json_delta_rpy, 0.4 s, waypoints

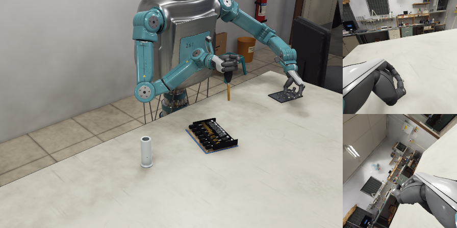R 510 -99 301, 81 55 18, 58 -81 -11, 0, tips 36 63 103, 19 34 73, 5 33 71. L 566 202 59, 3 -56 -83, -100 -7 1, 0, tips 18 -41 105, 19 -54 107, 6 -45 63. Base. Camera 1350 -1232 823, -65 58 -48, 67 75 0

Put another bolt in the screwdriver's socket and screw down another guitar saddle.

{"right": {"position": {"x": 23.3, "y": 43.3, "z": 15.2}, "rotation": {"roll": 6.2, "pitch": 1.7, "yaw": 3.3}, "thumb": {"thumb_x": -2.1, "thumb_y": 2.6, "thumb_z": -1.1}, "index": {"index_x": 2.4, "index_y": 10.2, "index_z": -16.8}, "middle": {"middle_x": 0.3, "middle_y": 10.9, "middle_z": -14.1}}, "left": {"position": {"x": -17.9, "y": -54.1, "z": 17.6}, "rotation": {"roll": -16.4, "pitch": 2.0, "yaw": 2.5}, "thumb": {"thumb_x": 0.4, "thumb_y": -5.8, "thumb_z": -3.1}, "index": {"index_x": 1.0, "index_y": 5.9, "index_z": -3.5}, "middle": {"middle_x": 0.0, "middle_y": 0.7, "middle_z": 0.6}}, "base": {"forward": -0.1, "left": -0.5, "turn_left": 0.0}}
